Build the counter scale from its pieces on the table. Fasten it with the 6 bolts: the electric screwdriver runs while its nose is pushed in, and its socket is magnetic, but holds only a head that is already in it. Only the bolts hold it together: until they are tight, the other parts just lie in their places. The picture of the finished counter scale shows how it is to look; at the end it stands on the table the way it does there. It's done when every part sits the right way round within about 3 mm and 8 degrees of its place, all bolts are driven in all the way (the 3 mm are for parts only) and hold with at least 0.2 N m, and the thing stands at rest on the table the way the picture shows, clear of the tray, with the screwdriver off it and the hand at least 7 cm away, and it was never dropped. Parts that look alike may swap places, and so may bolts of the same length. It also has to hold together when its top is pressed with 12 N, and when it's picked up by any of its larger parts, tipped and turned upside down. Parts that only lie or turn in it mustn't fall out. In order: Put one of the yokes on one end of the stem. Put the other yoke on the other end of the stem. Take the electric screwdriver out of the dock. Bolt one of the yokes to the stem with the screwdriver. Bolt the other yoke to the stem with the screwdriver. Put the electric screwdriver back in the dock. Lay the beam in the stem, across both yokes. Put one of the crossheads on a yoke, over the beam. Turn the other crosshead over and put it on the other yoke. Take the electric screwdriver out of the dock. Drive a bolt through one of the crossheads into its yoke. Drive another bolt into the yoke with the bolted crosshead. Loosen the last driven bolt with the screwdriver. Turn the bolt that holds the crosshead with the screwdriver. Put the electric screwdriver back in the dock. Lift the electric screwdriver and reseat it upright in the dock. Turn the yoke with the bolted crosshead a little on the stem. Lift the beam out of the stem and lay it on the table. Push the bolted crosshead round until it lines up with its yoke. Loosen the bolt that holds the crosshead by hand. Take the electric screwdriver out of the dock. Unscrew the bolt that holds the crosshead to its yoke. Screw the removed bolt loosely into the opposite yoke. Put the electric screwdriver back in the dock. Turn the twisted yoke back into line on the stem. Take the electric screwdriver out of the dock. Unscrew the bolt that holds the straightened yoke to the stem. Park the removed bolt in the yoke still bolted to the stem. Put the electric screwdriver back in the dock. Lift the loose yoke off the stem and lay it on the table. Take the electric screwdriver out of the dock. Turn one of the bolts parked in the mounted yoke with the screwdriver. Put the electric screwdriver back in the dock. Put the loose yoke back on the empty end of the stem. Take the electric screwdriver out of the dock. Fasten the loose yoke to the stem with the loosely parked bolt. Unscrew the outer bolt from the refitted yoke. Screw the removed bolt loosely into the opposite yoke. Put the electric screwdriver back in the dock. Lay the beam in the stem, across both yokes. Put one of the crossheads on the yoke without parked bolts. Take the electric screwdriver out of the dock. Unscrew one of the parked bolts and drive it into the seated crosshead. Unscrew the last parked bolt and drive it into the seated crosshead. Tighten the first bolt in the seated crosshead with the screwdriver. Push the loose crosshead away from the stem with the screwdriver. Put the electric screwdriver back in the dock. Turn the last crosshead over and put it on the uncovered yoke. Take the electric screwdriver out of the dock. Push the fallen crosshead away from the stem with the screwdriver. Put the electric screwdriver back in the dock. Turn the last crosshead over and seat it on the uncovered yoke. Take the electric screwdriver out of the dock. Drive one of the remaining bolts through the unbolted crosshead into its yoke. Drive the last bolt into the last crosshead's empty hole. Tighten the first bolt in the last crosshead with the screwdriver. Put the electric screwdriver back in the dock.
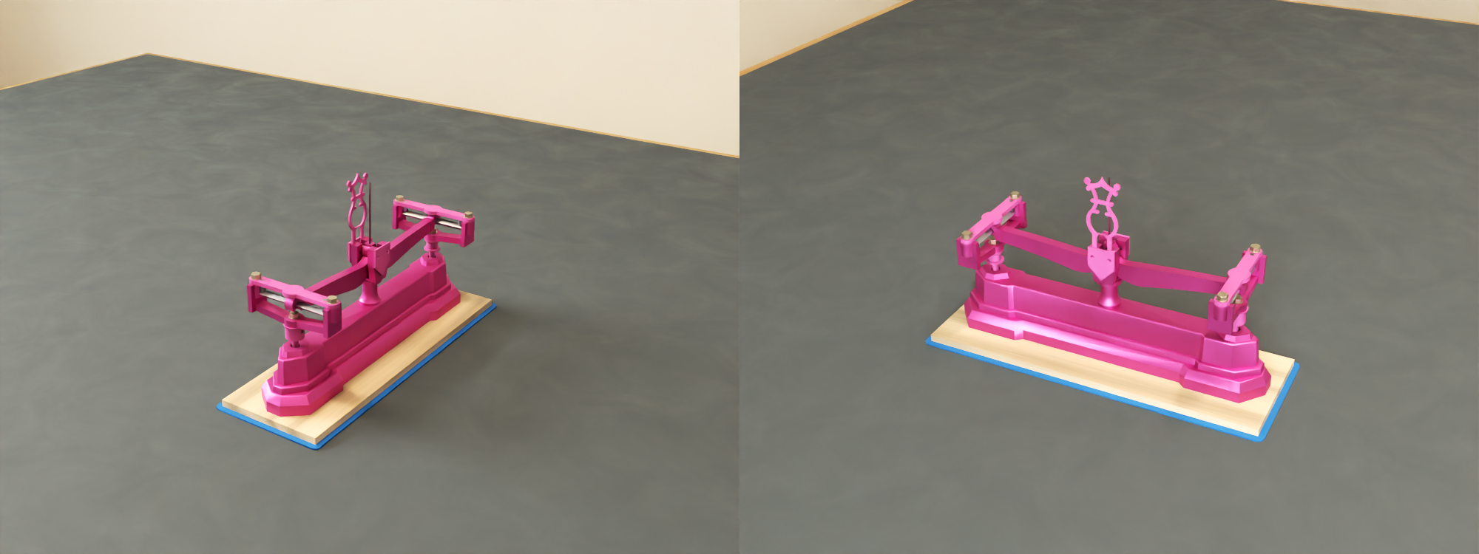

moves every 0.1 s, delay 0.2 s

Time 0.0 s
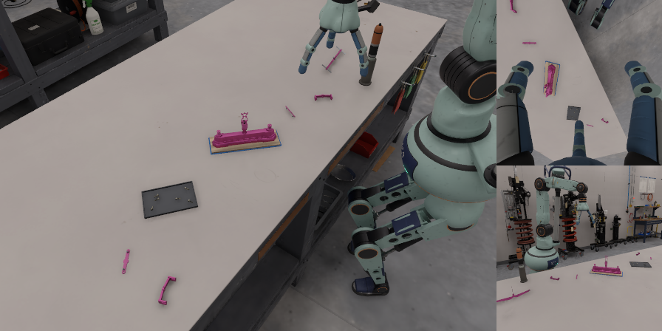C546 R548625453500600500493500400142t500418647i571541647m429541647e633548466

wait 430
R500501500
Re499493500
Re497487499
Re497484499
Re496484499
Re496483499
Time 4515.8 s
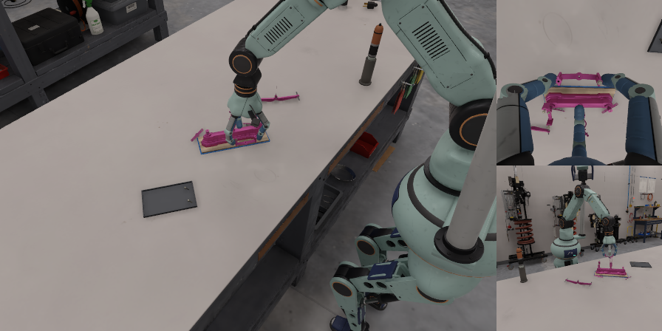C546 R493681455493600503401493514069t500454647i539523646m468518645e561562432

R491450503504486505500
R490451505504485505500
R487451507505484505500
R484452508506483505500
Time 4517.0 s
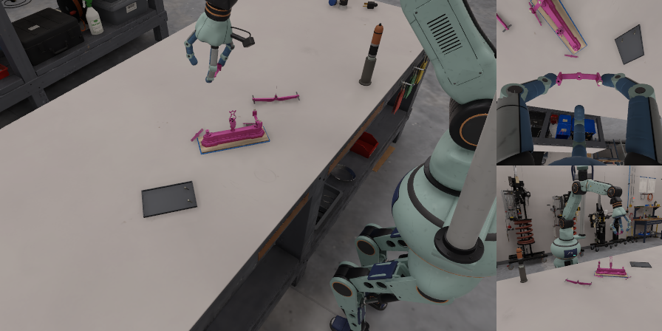C546 R468640467478597508432490427069t500454647i539523646m468518645e562561432

R486549507501482492500
R489551505500483492500
R491552503499485493500
R493552502499486494500
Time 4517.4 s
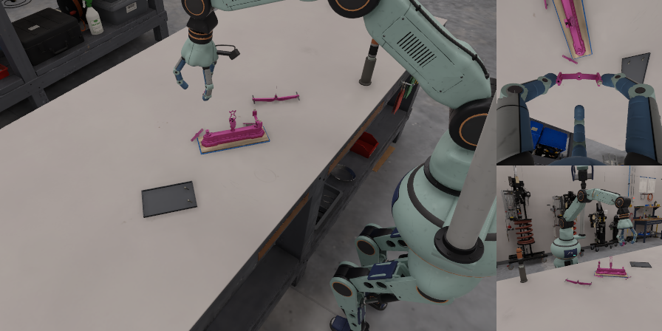C546 R461662470489599504457499410069t500454647i539523646m468518645e547580438

R495547501499487494500
R496538500499490495500
R497527499499493497500
R498517499499495498500
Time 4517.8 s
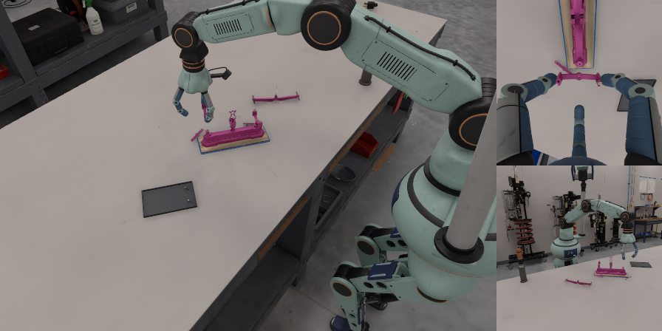C546 R459682471499600500475500403069t500454647i539523646m468518645e539598440

R499508500
hold
hold
hold
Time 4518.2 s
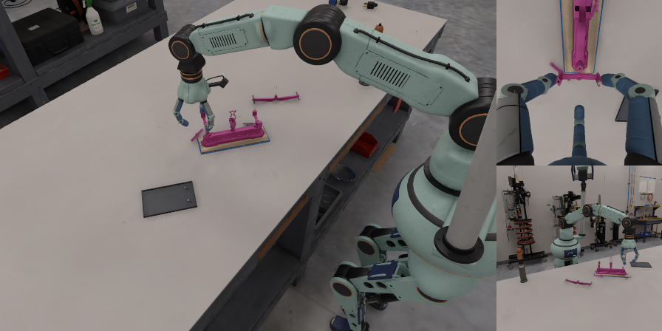C546 R459687470500600499479500402069t500454647i539523646m468518645e537603441

hold
hold
Ri495494499
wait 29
R501502500
R501504500
R501506500
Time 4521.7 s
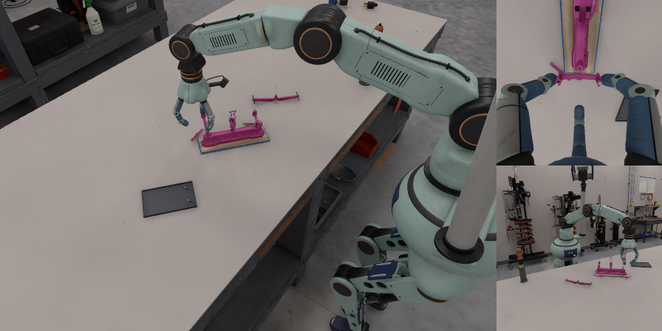C546 R459687470500600500479500402069t500454647i539523646m468518645e537602441

R501508499
R501508499
R501508499
R502507499
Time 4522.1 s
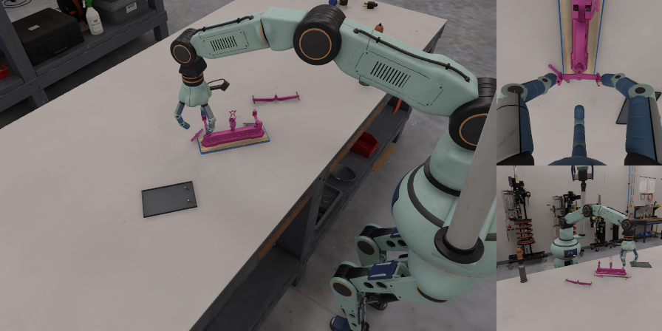C546 R459690470500600500479500402069t500454647i539523646m468518645e537603441

R502505499
hold
hold
hold
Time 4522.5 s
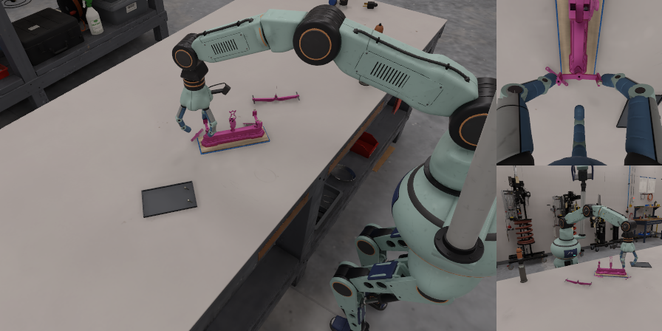C546 R460692470500600500479500402069t500454647i539523646m468518645e537603441

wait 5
R500501500
R500502501
R499503501
R499503501
R500503500
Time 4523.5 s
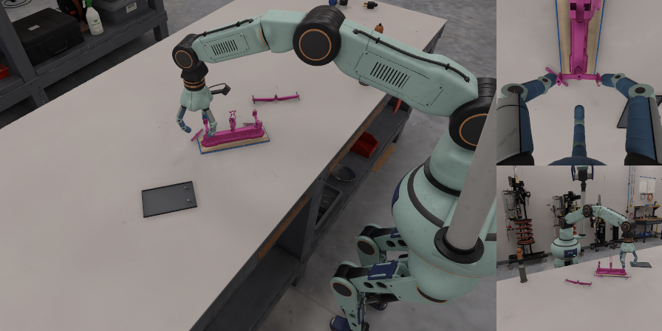C546 R460693470500600500479500402069t500454647i539523646m468518645e537604441

hold
R500502500
hold
hold
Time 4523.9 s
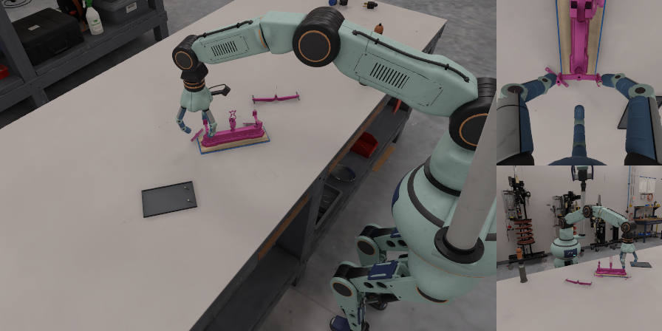C546 R460694470500600500479500402069t500454647i539523646m468518645e537604441

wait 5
Rt500503500i497497500
Rt500501500i500499500
Rt500498500i502501500m498501500
Rt500496500i504502500m496502500
Rt500494500i505502500m490506501
Rt500496500m491505501
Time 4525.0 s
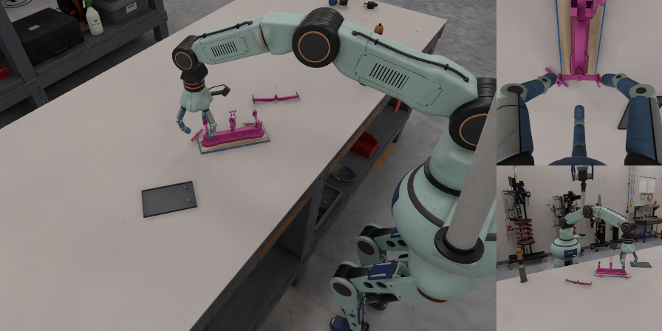C546 R460694470500600500479500402072t500453647i540524646m468519645e537605441

Rt500500499i501500500m493504501
Rt500502500
Rt500501500m498501500
hold
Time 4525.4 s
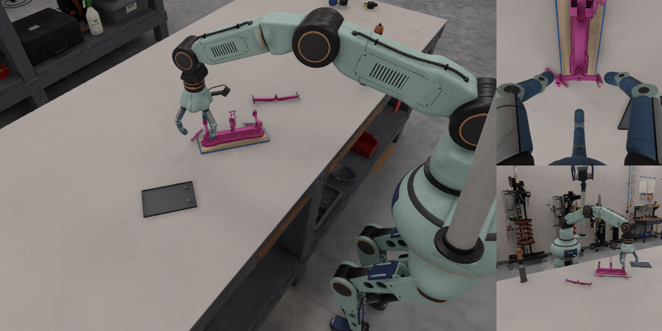C546 R460694470500600500479500402084t500450646i543526646m458525647e537605441

R500499500
R500497500
R500494500
R501491500
R501488500
R500485501
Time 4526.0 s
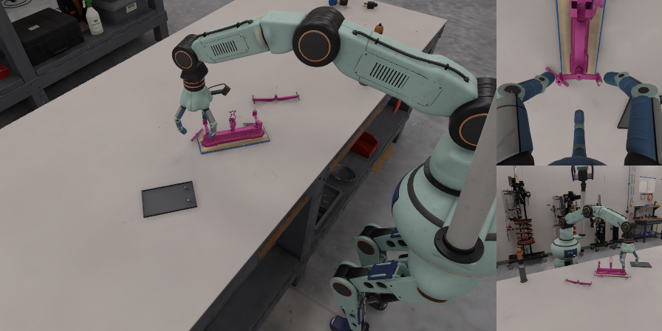C546 R460692470500600500479500402084t500450647i543526647m457525647e537603441

R499485501
R499486500
R500488500
R500491500
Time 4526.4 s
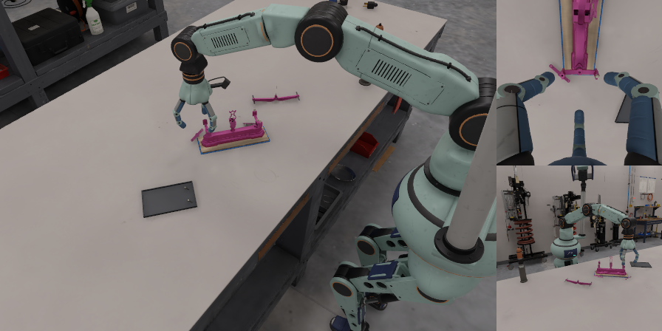C546 R460686470500600500479500402084t500450647i543526647m457525647e538600440

R500495500
hold
hold
hold
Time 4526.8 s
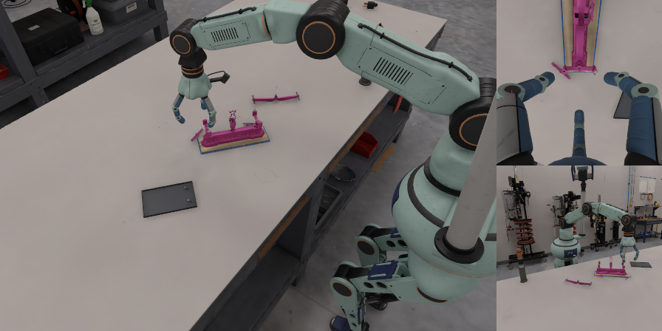C546 R460683470500600500479500402084t500450647i543526647m457525647e539599440

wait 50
R502498501t500505500i496497500m504497500
R505495503500502500500
R511491507499504499500t500507500i494496500m506497500
R518486512498506499500t500507499i491494499m510495499
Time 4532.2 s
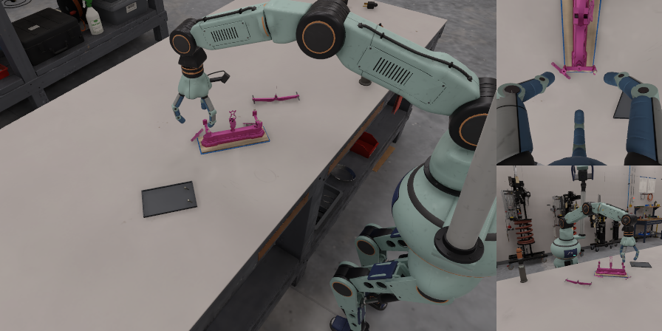C546 R460682471500600500479500402080t500452647i541524647m459524647e539598441

R525482516498508498500t500516497i480488495m520489495
R532479520498509497500t500527492i468482487m532481487
R538478523498510497500t500531488i465480481m534480481
R542480525498510497500t500492503i511507505m489507505
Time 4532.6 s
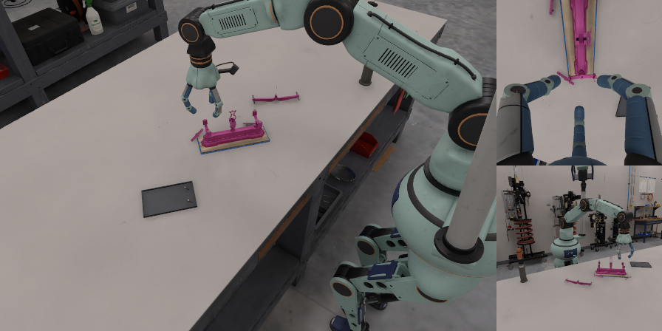C546 R469676476502600497469498405046t500467645i526515644m475515644e545588444

R543482525498510496500
R543483525499511496500
R541484525499511497500
R541484526499510498500
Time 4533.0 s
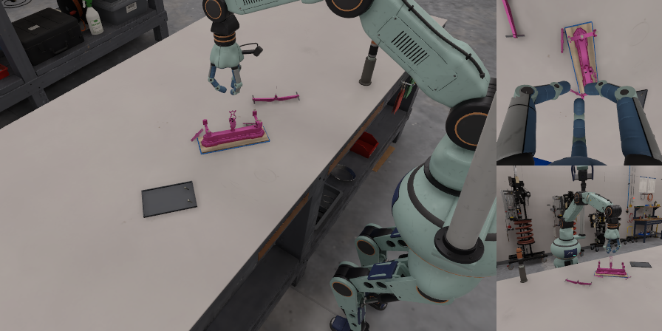C546 R485668486505600494456497410036t500471645i521512644m479513644e553579448

R541485527500510497500m498500500
R541486526500511497500m499500500
R542486526500511498500
R543486525500512499500
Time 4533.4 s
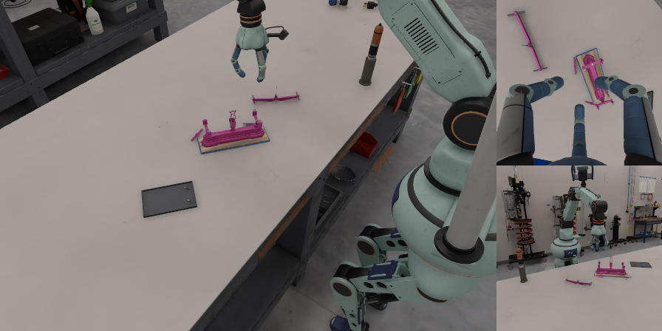C546 R504661498507599492442498419055t500464646i531518646m470518646e564570451

R543487524500512499500
R543488525501511498500
R542489526501511498500
R542488526501512499500
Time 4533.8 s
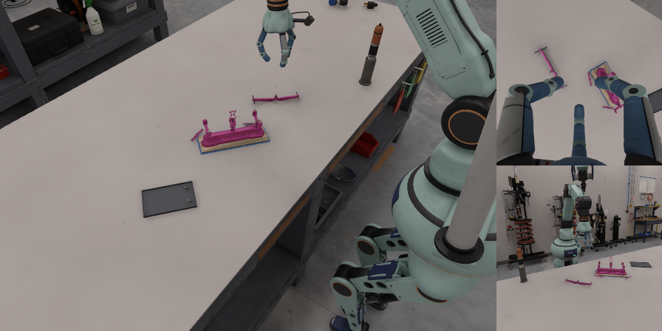C546 R525654510507599491426499432055t500464646i531518646m469518647e576563455

R543489525501512499500
R544489526502513499500
R542491525502512500500
R542492524502512500500
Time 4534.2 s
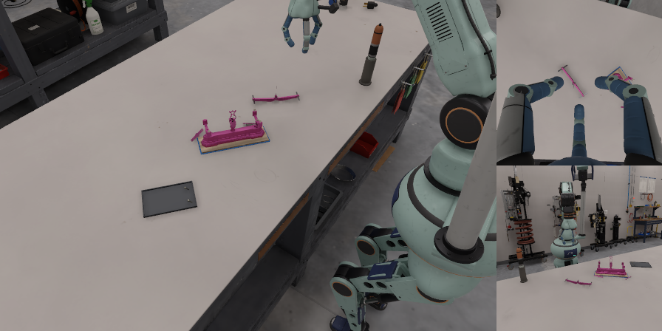C546 R544649522507599491415501447055t500464646i531518646m469518647e585559458

R543492525502513499500
R543493527502512499500
R543494528503512500500
R544494527503512500500
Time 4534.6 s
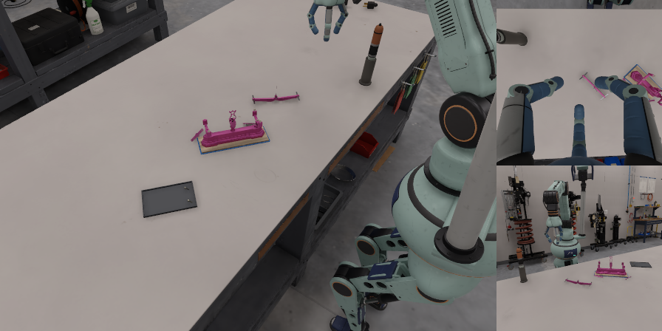C546 R562646533505600492407502464055t500464646i531518646m469518647e592559461

R544494526503512500500
R544495525503512500500
R544497525503512500500
R544499525503513500500
